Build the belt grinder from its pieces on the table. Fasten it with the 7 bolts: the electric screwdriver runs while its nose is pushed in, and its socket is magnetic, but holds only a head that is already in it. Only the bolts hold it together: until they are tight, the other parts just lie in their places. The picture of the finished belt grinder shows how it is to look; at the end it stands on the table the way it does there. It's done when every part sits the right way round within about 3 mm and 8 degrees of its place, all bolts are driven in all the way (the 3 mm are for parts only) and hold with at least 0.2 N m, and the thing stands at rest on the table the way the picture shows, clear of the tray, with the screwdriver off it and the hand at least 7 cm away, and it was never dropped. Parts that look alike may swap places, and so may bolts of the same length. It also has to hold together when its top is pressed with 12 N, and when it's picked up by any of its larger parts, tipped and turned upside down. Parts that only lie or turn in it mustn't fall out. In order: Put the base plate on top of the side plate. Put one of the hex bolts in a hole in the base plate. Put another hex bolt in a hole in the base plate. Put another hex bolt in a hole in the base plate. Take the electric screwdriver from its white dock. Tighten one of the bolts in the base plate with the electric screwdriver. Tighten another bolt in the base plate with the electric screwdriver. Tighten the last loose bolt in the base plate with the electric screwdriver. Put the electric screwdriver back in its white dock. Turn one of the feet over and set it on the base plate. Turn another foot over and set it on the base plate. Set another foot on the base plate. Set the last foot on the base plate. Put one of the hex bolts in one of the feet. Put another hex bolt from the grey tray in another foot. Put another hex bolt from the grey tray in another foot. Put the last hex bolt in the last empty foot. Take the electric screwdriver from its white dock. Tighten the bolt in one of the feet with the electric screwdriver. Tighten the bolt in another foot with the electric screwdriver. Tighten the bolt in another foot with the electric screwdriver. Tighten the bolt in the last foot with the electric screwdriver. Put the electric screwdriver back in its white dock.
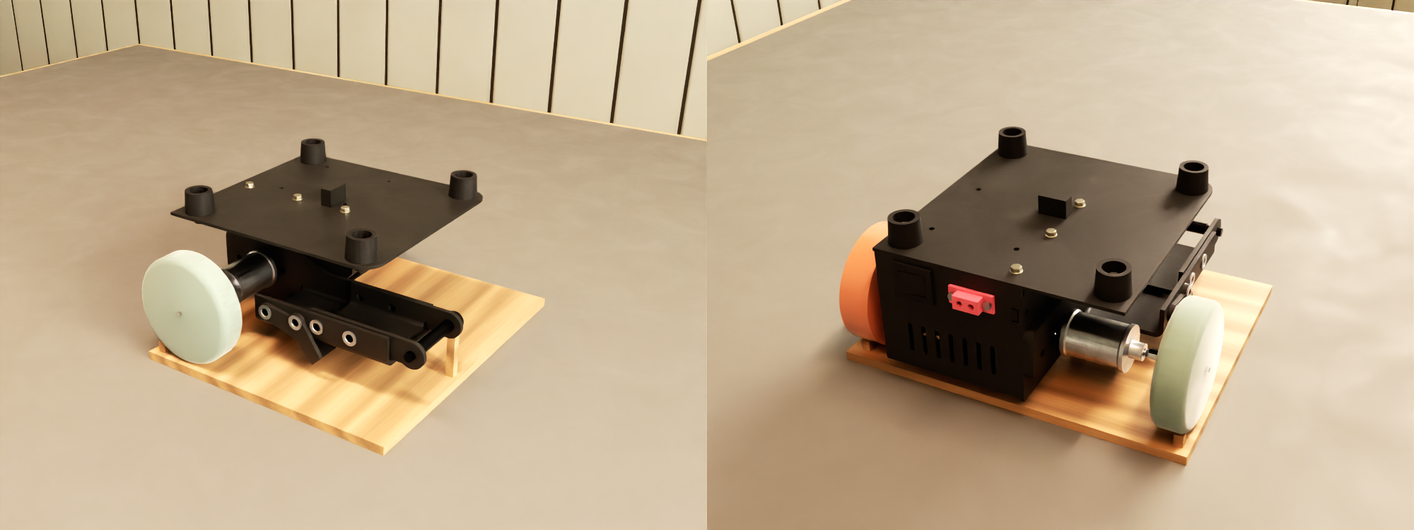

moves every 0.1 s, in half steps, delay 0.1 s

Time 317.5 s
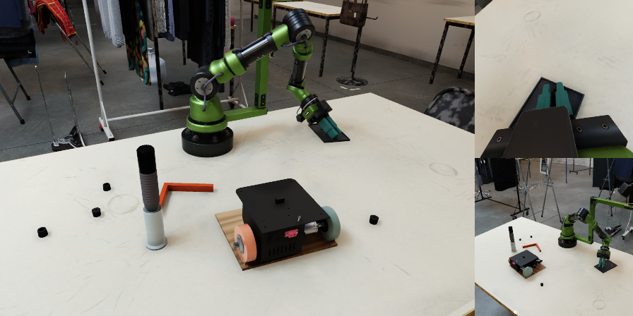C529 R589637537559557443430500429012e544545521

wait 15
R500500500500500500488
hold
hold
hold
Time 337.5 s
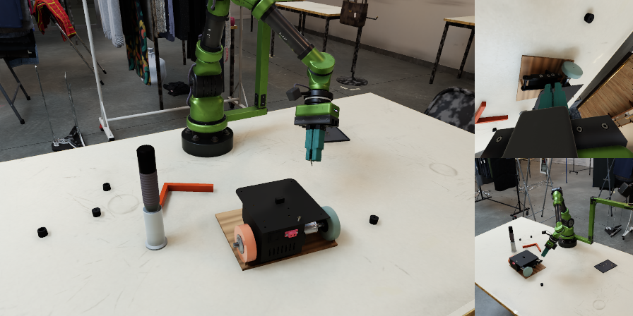C529 R546608440491583446577471443006e492516495

R447510445517472522500
R446514447519470519500
R451514453516472516500
R455514458514476514500
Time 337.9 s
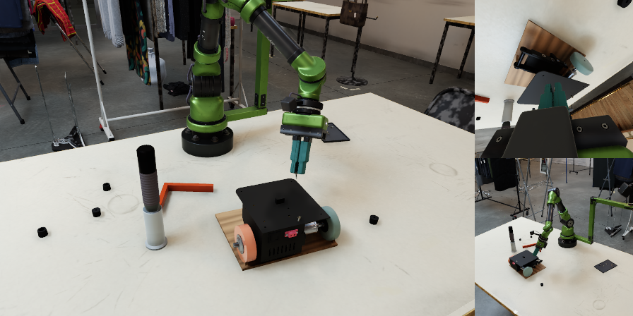C529 R536610429487588454589490456006e487517490

R465512469510482511500
R477508481507490505500
R489504492503496504500
R497502496500498502500
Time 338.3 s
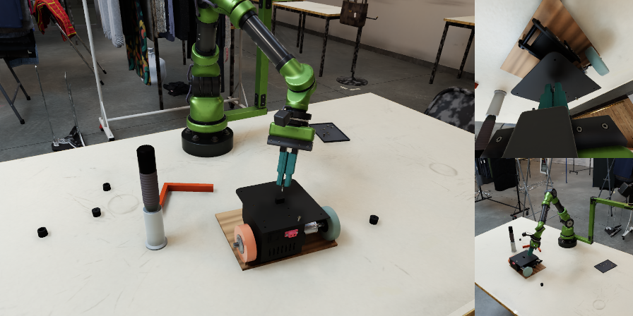C529 R527613421486591461596502470006e484519486

hold
R500500500
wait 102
R500500498
R499502496
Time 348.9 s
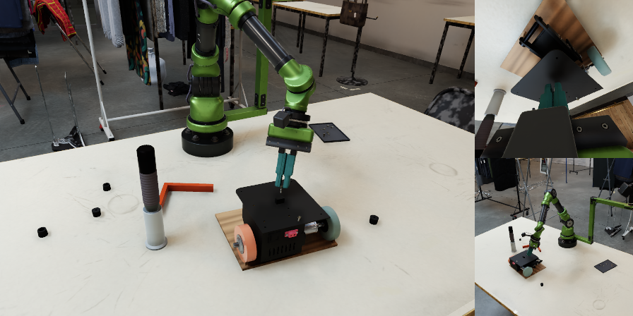C529 R526613421486591461596503471006e484520485

R499506494
R499508494
R499508494
R499506496
